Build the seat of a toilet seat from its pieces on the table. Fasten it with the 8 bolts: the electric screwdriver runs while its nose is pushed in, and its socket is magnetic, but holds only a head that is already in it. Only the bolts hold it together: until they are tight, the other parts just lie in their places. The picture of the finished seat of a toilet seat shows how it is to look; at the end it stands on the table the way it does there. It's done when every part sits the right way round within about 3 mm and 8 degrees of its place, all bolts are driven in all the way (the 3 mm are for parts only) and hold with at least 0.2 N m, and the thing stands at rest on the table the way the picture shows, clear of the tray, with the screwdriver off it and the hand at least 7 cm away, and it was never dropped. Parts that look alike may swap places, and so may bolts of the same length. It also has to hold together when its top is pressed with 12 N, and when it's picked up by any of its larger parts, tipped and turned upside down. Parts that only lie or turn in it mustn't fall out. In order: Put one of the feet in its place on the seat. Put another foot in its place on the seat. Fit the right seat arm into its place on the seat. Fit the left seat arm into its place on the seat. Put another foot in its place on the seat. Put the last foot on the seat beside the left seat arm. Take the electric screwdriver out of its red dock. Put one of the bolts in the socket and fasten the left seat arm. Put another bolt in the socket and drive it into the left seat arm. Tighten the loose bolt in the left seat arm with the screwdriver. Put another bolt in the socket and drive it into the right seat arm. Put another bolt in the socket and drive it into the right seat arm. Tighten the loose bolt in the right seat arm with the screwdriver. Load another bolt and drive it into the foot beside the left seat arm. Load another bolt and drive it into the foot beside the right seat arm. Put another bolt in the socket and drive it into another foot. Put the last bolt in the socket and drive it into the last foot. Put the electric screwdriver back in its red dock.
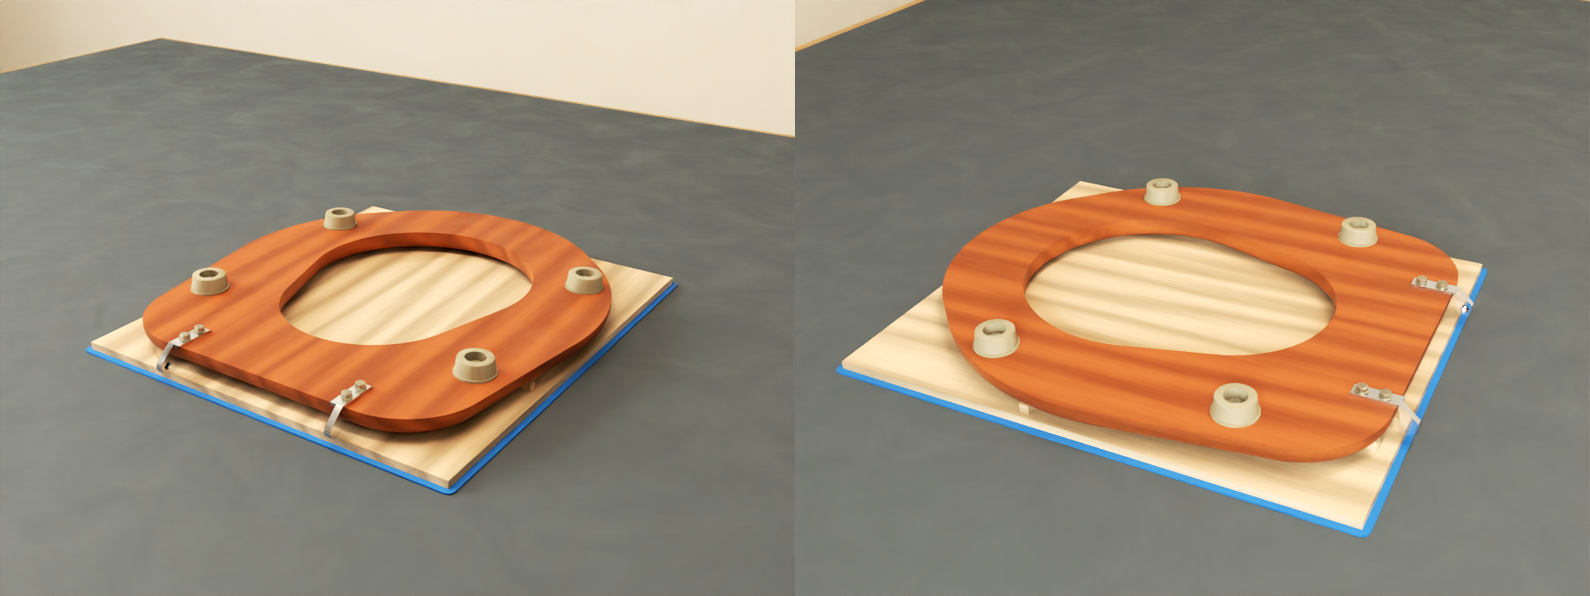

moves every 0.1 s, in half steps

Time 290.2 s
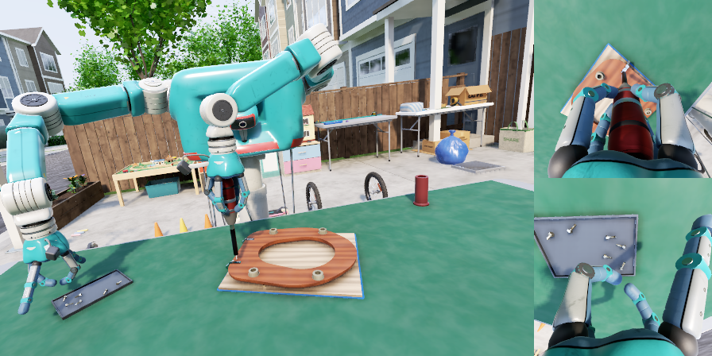C515 R372585390500600499400500496009t500489611i596500608m500512611r408500612e349488444 L474554401495600500405495530028t500524622i518500622m500482623r476500622e534473434

L501498501i463502471m504536473r540502468
L501500501i463502471m504536473r540502468
L501500501i463502470m504536472r540502468
L500500503i463502471m504536473r540502468
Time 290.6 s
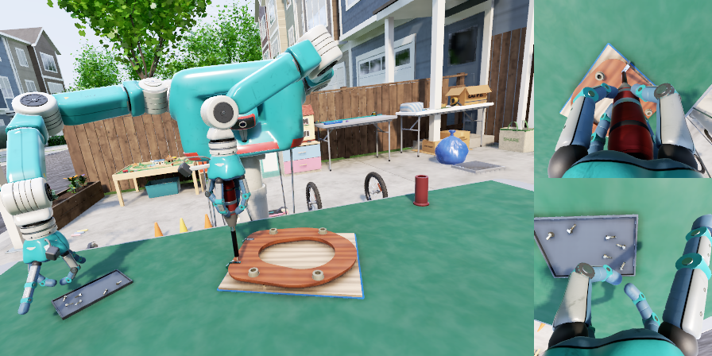C515 R372585390500600499400500496009t500489611i596500608m500512611r408500612e349488444 L474555401495600500405495530028t500524622i518500622m500482623r476500622e534473434

L502500504i463502471m504536473r540502468
L500500503i463502471m504536473r540502468
L501500501i463502471m504536473r540502468
L500500503i463502471m504536473r540502468
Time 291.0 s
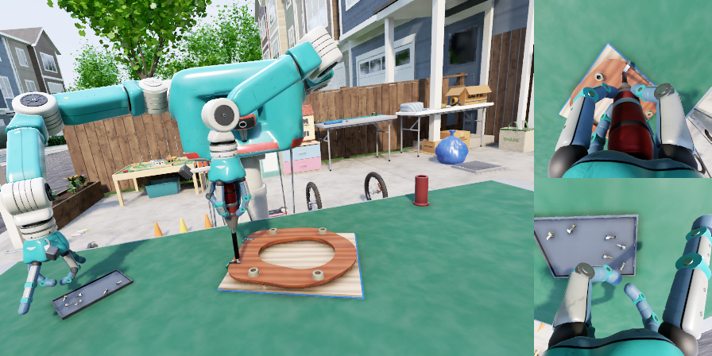C515 R372585390500600499400500496009t500489611i596500608m500512611r408500612e349488444 L474556401495600500405495530028t500524622i518500622m500482623r476500622e534474434

L500498503i463502471m504536473r540502468
L500498503i463502471m504536473r540502468
L500498503i463502471m504536473r540502468
L500500503i463502471m504536473r540502468
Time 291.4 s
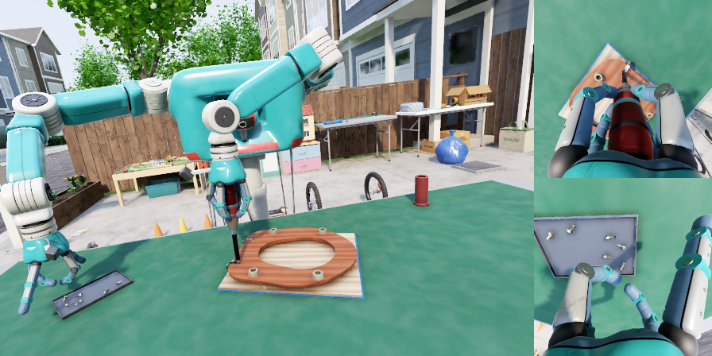C515 R372585390500600499400500496009t500489611i596500608m500512611r408500612e349488444 L474557401495600500405495530028t500524622i518500622m500482623r476500622e534475434

L500500500i463502471m504536473r540502468
L500500500i463502471m504536473r540502468
Li463502470m504536472r540502468
L500496503i463502471m504536473r540502468
Li463502471m504536473r540502468
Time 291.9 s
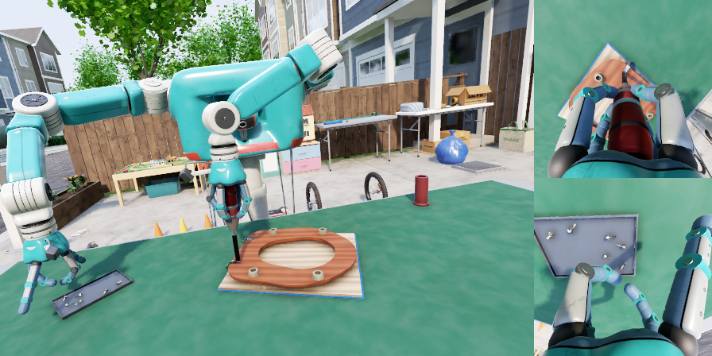C515 R372585390500600499400500496009t500489611i596500608m500512611r408500612e349488444 L474558401495600500405495530028t500524622i518500622m500482623r476500622e534475434

Li463502471m504536473r540502468
Li463502471m504536473r540502468
Li463502471m504536473r540502468
Li463502471m504536473r540502468
Li463502471m504536473r540502468
